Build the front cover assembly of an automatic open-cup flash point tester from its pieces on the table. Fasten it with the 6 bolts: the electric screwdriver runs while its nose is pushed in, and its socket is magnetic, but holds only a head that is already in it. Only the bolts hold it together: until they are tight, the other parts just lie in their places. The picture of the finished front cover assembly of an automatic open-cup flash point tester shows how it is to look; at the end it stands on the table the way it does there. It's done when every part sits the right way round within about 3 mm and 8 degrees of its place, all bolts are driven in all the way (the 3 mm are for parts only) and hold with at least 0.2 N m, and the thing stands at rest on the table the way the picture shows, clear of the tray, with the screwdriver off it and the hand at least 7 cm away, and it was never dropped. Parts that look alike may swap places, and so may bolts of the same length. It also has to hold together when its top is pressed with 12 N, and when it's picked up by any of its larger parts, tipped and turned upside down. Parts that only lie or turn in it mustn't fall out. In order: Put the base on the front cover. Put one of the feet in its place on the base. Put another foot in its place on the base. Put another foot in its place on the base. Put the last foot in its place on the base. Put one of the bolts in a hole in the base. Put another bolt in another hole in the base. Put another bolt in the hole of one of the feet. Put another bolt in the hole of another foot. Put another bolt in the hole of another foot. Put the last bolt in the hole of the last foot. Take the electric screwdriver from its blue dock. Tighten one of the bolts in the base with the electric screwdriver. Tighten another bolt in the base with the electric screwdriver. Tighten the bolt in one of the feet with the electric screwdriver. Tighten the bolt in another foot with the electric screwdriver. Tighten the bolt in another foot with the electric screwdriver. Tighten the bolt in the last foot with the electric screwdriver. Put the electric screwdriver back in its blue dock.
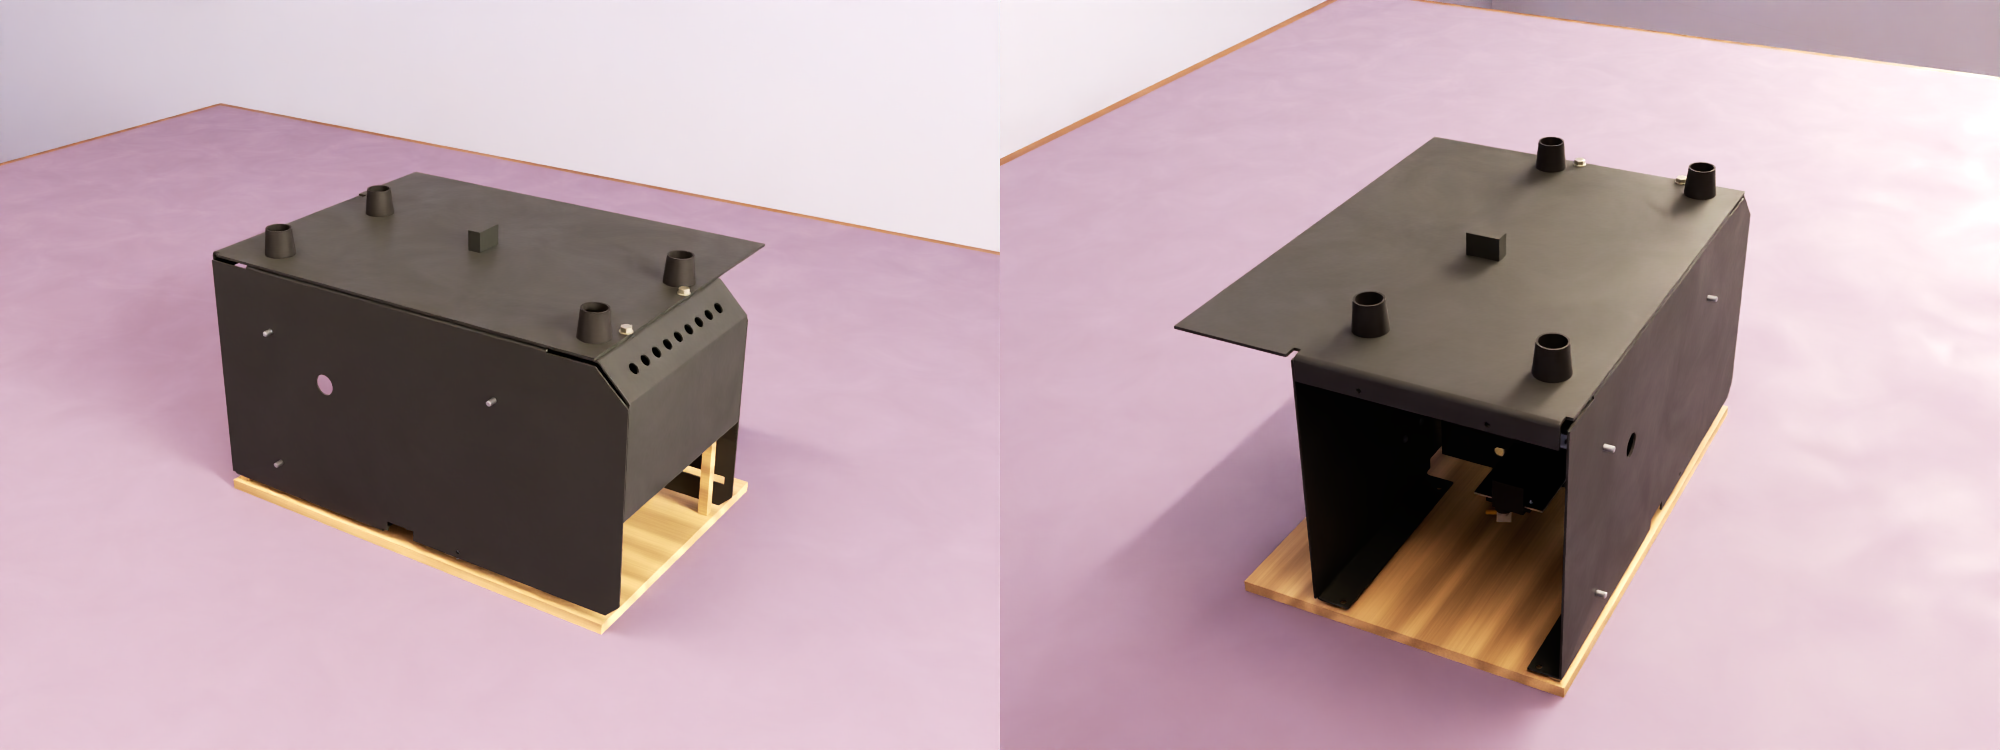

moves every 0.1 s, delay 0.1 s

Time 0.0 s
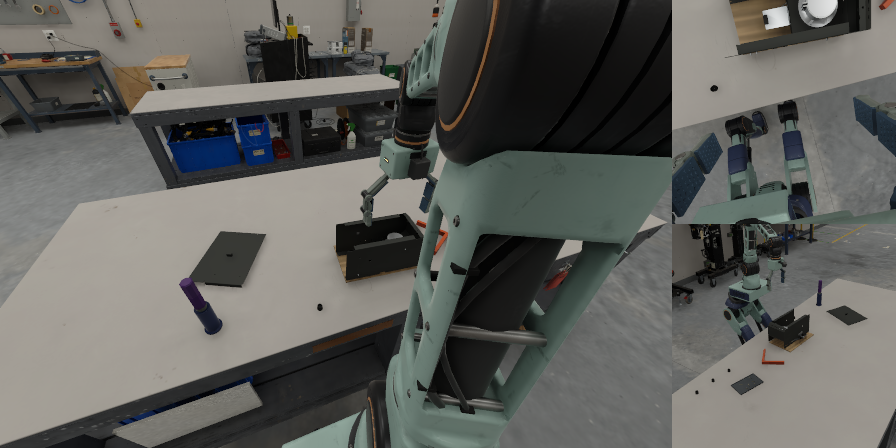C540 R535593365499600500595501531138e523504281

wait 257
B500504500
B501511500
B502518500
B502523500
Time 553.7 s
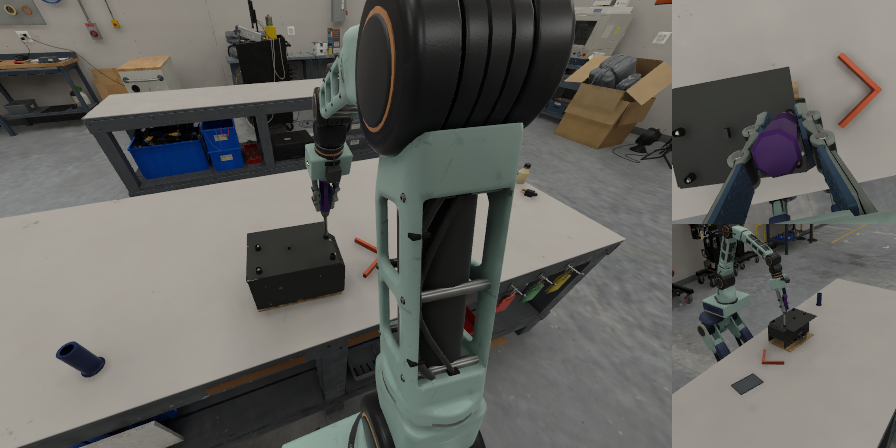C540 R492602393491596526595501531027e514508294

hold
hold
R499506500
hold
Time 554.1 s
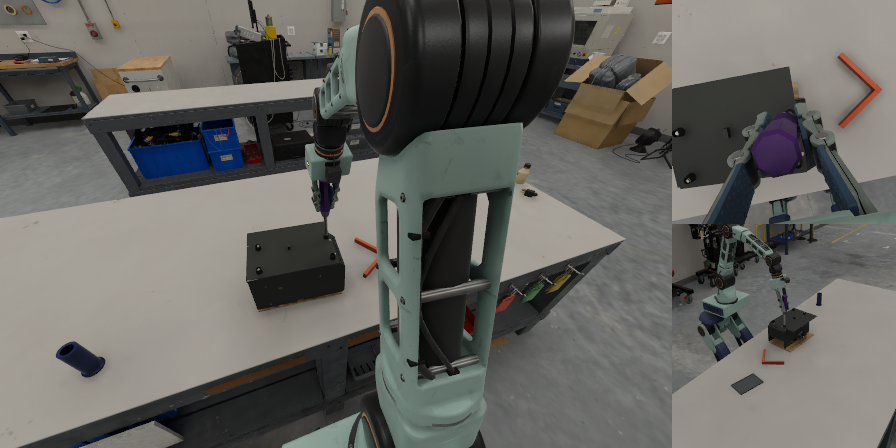C540 R492602393491596526595501531027e514508294

hold
R500506500
hold
hold
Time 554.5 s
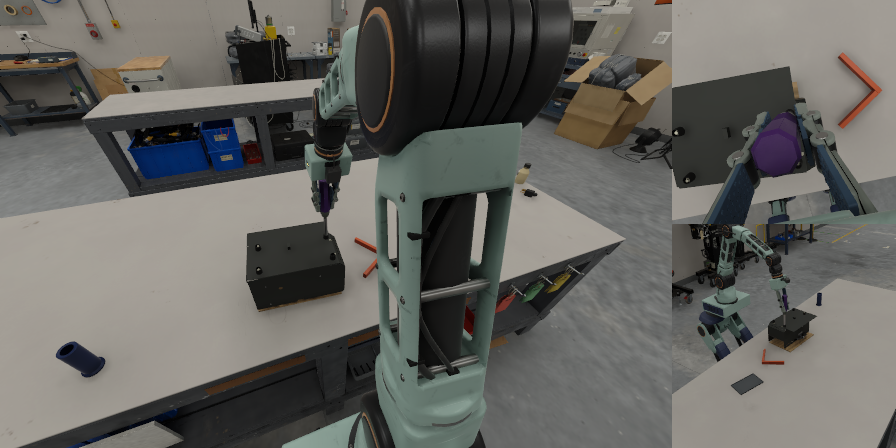C540 R492603393491596526595501532027e514508294

hold
hold
hold
R500506500
hold
hold
hold
hold
hold
R500507500
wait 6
R500505500
R500500501
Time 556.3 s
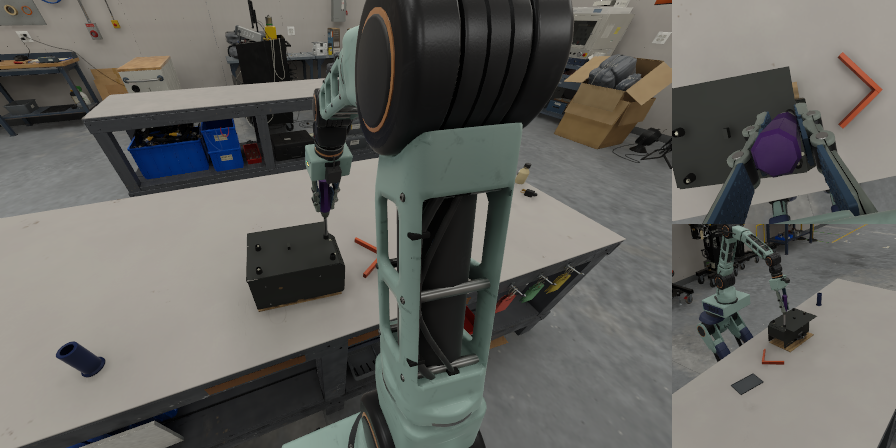C540 R492603393491596526595501531027e514508294

R501493501
R500487501
R497480500
R487481497
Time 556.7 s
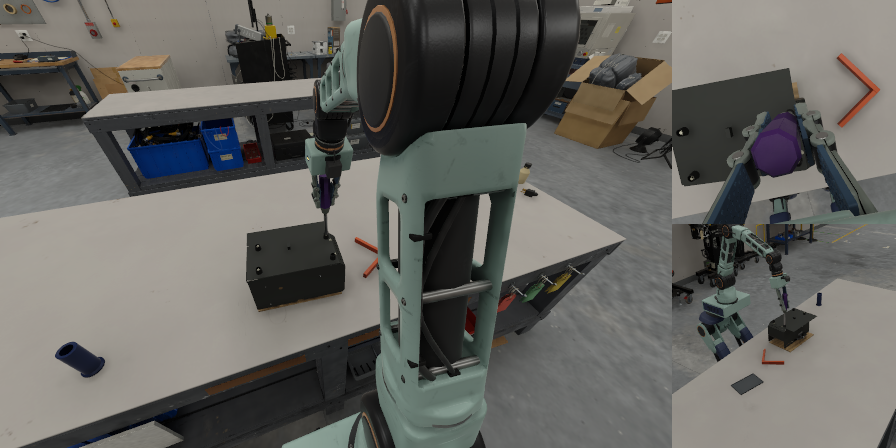C540 R492598393491596525595501531027e514507293

R476488495
R465494492
R457498489
R452500489
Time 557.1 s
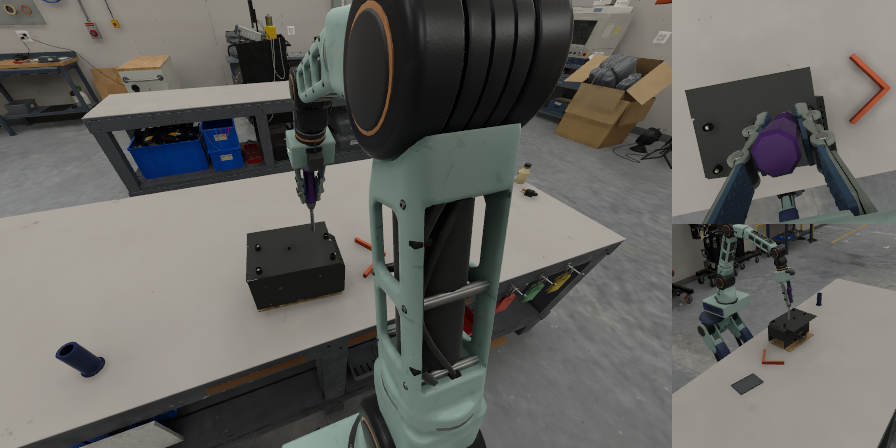C540 R478594390491596525595500531027e511507292

R451500489
R451500490
R450500489
R452500489
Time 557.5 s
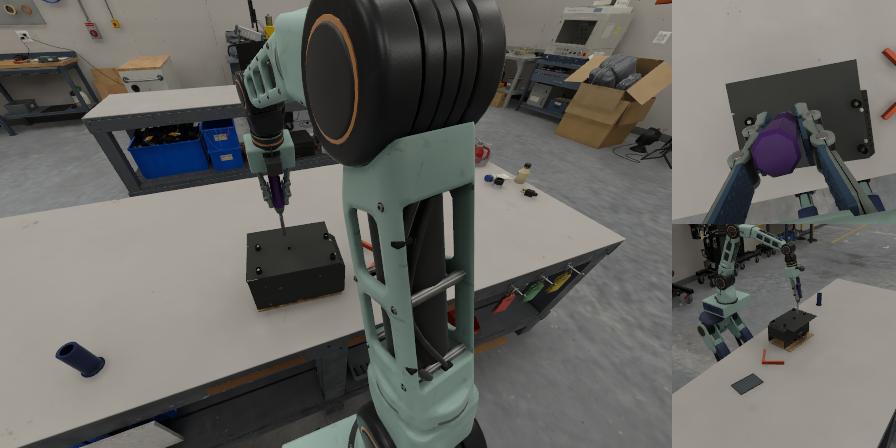C540 R456594386491596525595500531027e505509294

R459500489
R469503491
R480506494
R490508498
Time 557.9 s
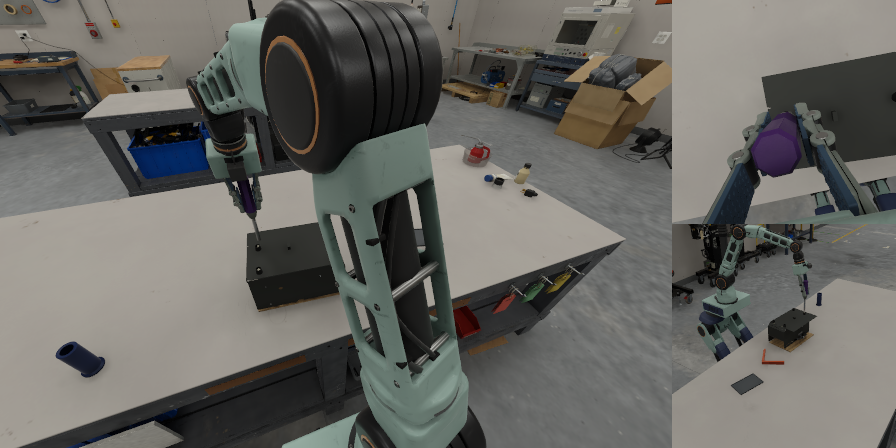C540 R442596382492596525595500531027e500511296

R497508500
R501505500
hold
hold
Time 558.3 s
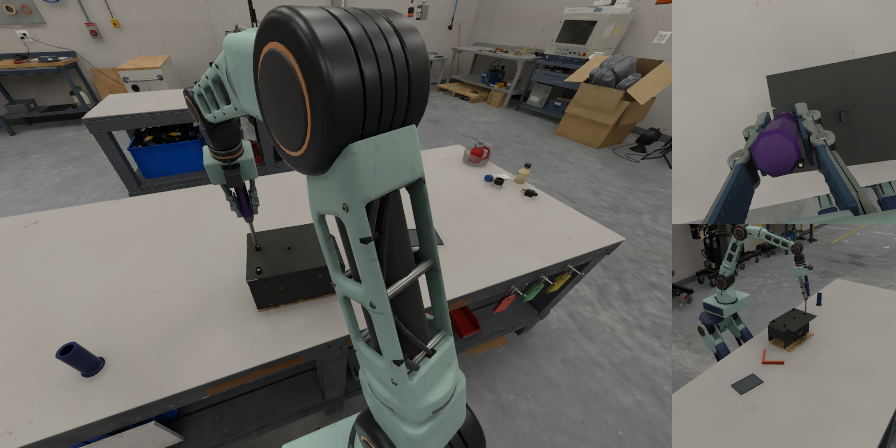C540 R442599382491596525595501531027e499511297

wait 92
R499499499
R496499498
R494499496
R493500495
